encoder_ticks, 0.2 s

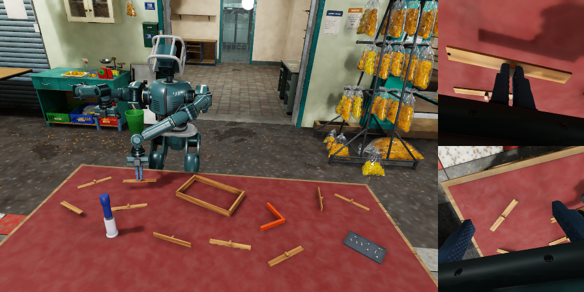R joints 109 58 -88 112 -74 102 -124, 400 -251 1036, 0 0 -100, 0 100 0, 110. L joints 95 -5 -117 64 -88 64 -98, 549 -54 828, 26 4 -96, -18 98 -1, 7. Torso joints 341. Base. Camera 1646 427 1625, -88 -5 -47, -8 100 3
3288,2708,1041,3324,1209,3212,638,110,3132,1989,715,2775,1045,2779,928,7,341,0,0,2048

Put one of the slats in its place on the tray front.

3292,2707,1043,3322,1212,3215,639,110,3185,2052,703,2846,1081,2793,985,0,338,0,0,2048
